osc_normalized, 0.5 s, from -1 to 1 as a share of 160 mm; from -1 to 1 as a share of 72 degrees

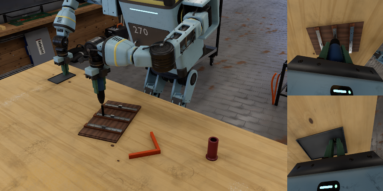R 236 -571 16, 0 0 -100, -100 3 0, 11. L 442 -25 166, 0 -1 -100, -100 0 0, 35. Base. Camera 1262 930 836, -66 -56 -50, -63 78 -3

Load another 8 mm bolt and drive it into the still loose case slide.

[0.001, 0.000, 0.025, 0.000, 0.000, 0.000, 0.83, 0.000, 0.000, 0.000, 0.000, 0.000, 0.000, 0.99, 0.000, 0.000, 0.000]
